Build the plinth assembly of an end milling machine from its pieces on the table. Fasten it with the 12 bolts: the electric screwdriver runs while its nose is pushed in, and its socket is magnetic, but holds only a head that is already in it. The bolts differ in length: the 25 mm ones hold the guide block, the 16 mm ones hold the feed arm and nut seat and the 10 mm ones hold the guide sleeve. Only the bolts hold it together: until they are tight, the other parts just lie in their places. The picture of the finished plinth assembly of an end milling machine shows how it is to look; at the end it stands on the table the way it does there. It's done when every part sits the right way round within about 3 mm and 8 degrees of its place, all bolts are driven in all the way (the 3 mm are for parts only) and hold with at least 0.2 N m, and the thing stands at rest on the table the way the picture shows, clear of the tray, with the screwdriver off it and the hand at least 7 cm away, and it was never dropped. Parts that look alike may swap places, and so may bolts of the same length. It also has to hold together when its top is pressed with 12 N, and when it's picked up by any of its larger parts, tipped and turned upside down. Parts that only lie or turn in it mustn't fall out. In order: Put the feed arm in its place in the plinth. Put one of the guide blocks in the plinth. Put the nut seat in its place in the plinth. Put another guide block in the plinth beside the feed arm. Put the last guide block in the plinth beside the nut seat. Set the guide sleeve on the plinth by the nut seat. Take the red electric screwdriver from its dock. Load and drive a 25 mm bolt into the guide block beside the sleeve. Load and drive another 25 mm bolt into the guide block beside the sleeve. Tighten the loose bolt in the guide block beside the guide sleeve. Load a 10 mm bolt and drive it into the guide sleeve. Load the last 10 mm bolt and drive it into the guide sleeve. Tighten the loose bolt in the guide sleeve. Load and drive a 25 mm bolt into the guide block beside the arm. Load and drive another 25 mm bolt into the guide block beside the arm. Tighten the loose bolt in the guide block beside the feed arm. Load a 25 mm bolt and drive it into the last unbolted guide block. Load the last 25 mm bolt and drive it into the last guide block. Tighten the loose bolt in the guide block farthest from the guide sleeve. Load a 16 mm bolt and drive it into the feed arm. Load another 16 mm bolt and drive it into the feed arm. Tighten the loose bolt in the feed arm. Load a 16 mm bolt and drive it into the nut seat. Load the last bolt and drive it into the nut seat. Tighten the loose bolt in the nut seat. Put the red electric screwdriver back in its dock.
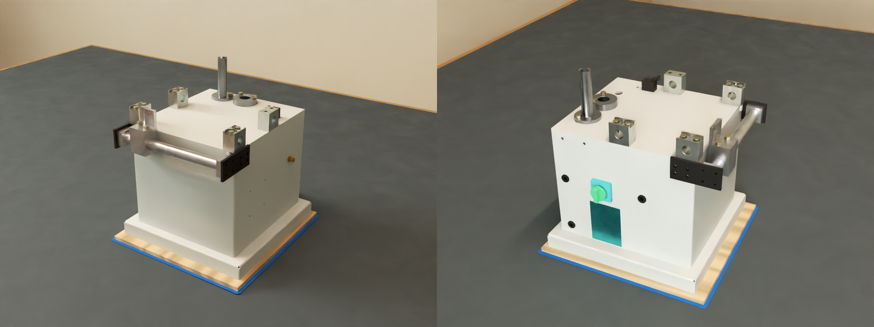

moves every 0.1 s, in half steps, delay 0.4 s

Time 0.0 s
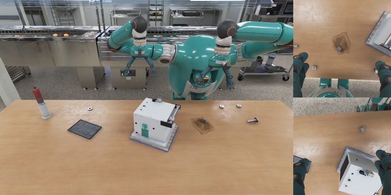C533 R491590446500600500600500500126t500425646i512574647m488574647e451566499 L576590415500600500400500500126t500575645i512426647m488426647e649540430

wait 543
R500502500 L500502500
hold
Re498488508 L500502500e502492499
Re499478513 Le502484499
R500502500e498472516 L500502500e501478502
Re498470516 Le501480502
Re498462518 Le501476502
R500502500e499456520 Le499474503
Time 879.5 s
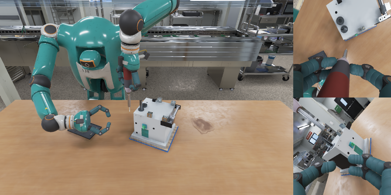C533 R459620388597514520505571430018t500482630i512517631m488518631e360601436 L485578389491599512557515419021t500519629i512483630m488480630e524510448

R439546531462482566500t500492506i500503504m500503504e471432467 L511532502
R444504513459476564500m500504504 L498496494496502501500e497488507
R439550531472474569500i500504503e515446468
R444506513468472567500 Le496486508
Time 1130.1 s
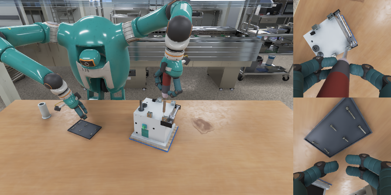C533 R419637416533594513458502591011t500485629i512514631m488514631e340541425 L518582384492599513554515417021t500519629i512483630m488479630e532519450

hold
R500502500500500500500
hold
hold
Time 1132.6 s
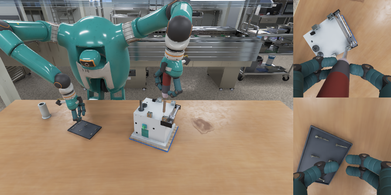C533 R412644421513599511491490599011t500485629i512514631m488514631e350535424 L518582384492599513554515417021t500519629i512483630m488479630e532519450

hold
hold
Lm500510495
hold
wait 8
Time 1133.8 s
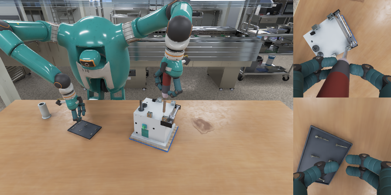C533 R412644421513599511491490599011t500485629i512514631m488514631e350535424 L518582384492599513554515417021t500519629i512483630m488479630e532519450

hold
hold
hold
hold
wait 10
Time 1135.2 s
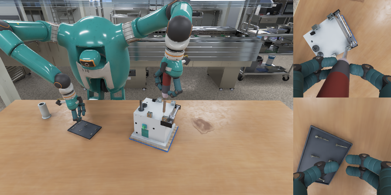C533 R412644421513599511491490599011t500485629i512514631m488514631e350535424 L518582384492599513554515417021t500519629i512483630m488479630e532519450

hold
L501498502497500499500
hold
L498498501500500500500
L497500499
L499502498
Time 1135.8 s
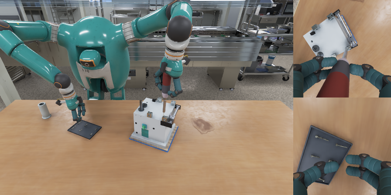C533 R412644421513599511491490599011t500485629i512514631m488514631e350535424 L518582384492599513554515417021t500519629i512483630m488479630e532519451

hold
L500502500
L498506501
L498508501
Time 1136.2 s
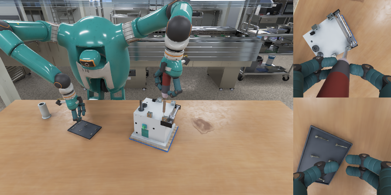C533 R412644421513599511491490599011t500485629i512514631m488514631e350535424 L518582384492599513554515417021t500519629i512483630m488479630e532519451

L501508502
L501506502
L501506502
L500506500e497496499
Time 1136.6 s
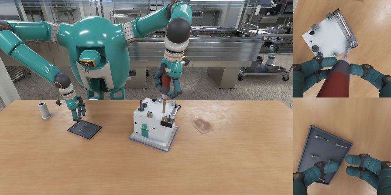C533 R412644421513599511491490599011t500485629i512514631m488514631e350535424 L518584384492599513554515417021t500519629i512483630m488479630e533520450

L499508498
L497506499
R500500500 L498504501
hold
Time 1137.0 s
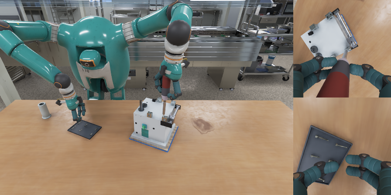C533 R412644421513599511491490599011t500485629i512514631m488514631e350535424 L518585384492599513554515417021t500519629i512483630m488479630e533520450

L502500499
L503500498
L504500499
hold
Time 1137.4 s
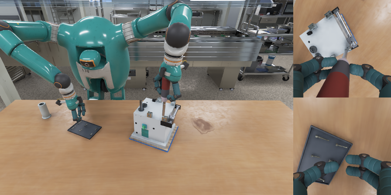C533 R412644421513599511491490599011t500485629i512514631m488514631e350535424 L518587384492599512554515417021t500519629i512483630m488479630e533520450

L499500503
L496500505
L497500502
L497500499
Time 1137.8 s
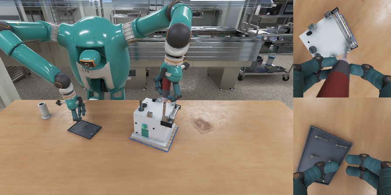C533 R412644421513599511491490599011t500485629i512514631m488514631e350535424 L519587384492599513554515417021t500519629i512483630m488479630e533520450

L499500496
L502502496
L504502499
L501502502
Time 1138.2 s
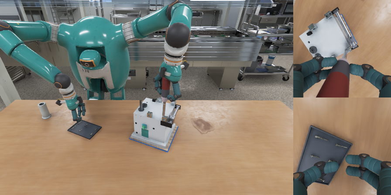C533 R412644421513599511491490599011t500485629i512514631m488514631e350535424 L518587384492599512554515417021t500519629i512483630m488479630e533520450

L498502501
hold
hold
hold
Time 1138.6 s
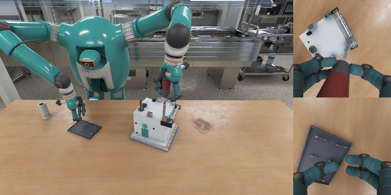C533 R412644421513599511491490599011t500485629i512514631m488514631e350535424 L518587384492599513554515417021t500519629i512483630m488479630e533520450

Li500511494
hold
hold
hold
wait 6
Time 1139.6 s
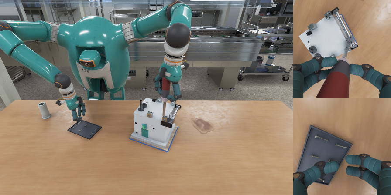C533 R412644421513599511491490599011t500485629i512514631m488514631e350535424 L518587384492599512554515417021t500519629i512484630m488479630e533520450

hold
hold
hold
hold
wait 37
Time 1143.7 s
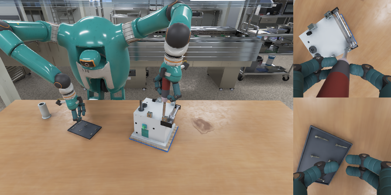C533 R412644421513599511491490599011t500485629i512514631m488514631e350535424 L518587384492599512554515417021t500519629i512484630m488479630e533520450

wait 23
R498504501i500499500
R494510499500502500500 L500504500
R490520499500504500500t500502500m500499500 L500506500
R487528499501506502500t500504499i500498499m500497499 L500508500
R487532499t500506497i500497498m500496498 L498510501
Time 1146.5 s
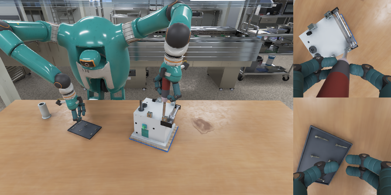C533 R412644421513599511491490599011t500485629i512514631m488514631e350536424 L518587384492599512554515417021t500519629i512484630m488479630e533520450

R492528498500502500500t500500501i500499500m500499500 L498510501
R496520501t500498501 L500510500
R498514501 L500512500
hold
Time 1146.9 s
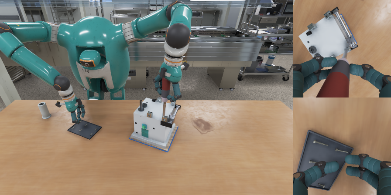C533 R409649421512599511494490599008t500488629i512512630m488512630e350539423 L518587384492599512554514417021t500519629i512484630m488479630e533520450

R501502497 L500510500
hold
hold
hold
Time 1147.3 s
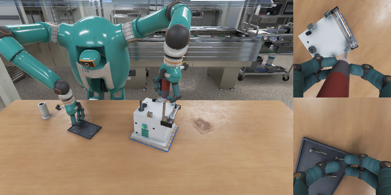C533 R408653421513599511495490599008t500487629i512512630m488512630e350541423 L518588384492599512554514417021t500519628i512484630m488479629e533520450

hold
hold
hold
Lt500489494
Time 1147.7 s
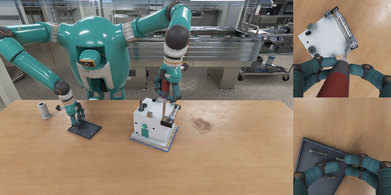C533 R408653421513599511495490599008t500487629i512512630m488512630e350541423 L518588384493599512554514417021t500519628i512484630m488479629e533520450

L500510500
hold
hold
hold
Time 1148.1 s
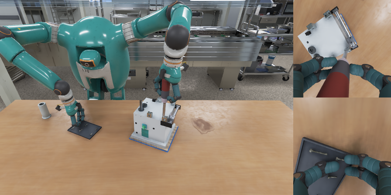C533 R408653421513599511495490599008t500487629i512512630m488512630e350541423 L518588384493599512554514417021t500519628i512484630m488479629e533520450

hold
hold
hold
hold
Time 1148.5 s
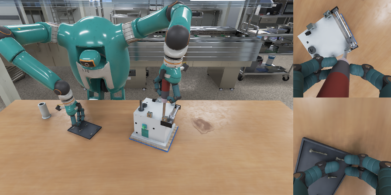C533 R408653421513599511495490599008t500487629i512512630m488512630e350541423 L518588384493599512554514417021t500519628i512484630m488479629e533521450

hold
hold
hold
hold
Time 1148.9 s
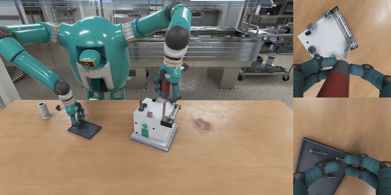C533 R408653421513599511495490599008t500487629i512512630m488512630e350541423 L518588384493599512554514417021t500519628i512484630m488479629e533521450

hold
R500502500
hold
R500504500
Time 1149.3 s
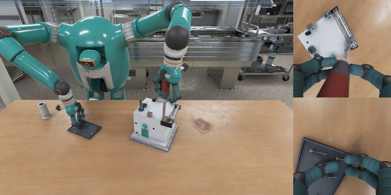C533 R408653421513599511495490599008t500487629i512512630m488512630e350541423 L518588384493599512554514417021t500519628i512484630m488479629e533521450

hold
R502502499 L500508500
R503502498i500501501
R503502498
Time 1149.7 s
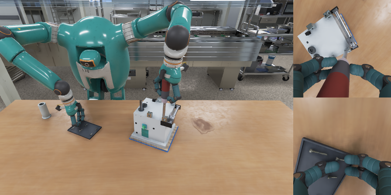C533 R408653421513599511495490599008t500487629i512512630m488512630e350541423 L518588384493599512554514417021t500519628i512484630m488479629e533521450

R503502498
R503502498
R504502499
Ri500501501
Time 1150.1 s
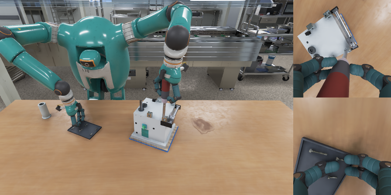C533 R409653421513599511495490599008t500487629i512512630m488512630e350542423 L518588384493599512554514417021t500519628i512484630m488479629e533521450

Rt500505500i500496501m500495500
hold
Rt500505500i500495500m500495500
Rt500504500i500495500m500495500
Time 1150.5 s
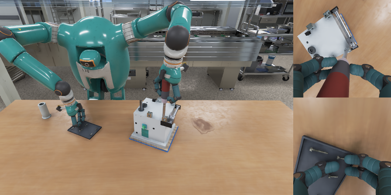C533 R410653421513599511495490599008t500487629i512512630m488512630e351542423 L518588384493599512554514417021t500519628i512484630m488479629e533521450

Rt500504500
Rt500501499i500499500m500499499
Rt500502499i500499500m500498499
Ri500499500m500498499
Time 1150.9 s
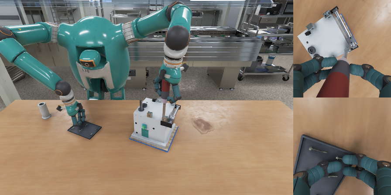C533 R410653421513599511495490599000t500492629i512508630m488507631e351542423 L518589384493599512554514417021t500519628i512484630m488479629e533521450

Rt500502499
Ri500499500
hold
hold
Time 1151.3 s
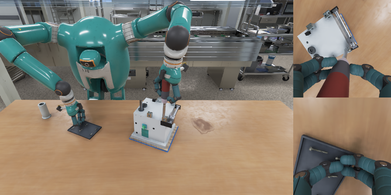C533 R410653421513599511495490599000t500494629i512505629m488505630e351542423 L518589384493599512554514417021t500519628i512484630m488479629e533521450

hold
Re444564506
hold
Lm500511494
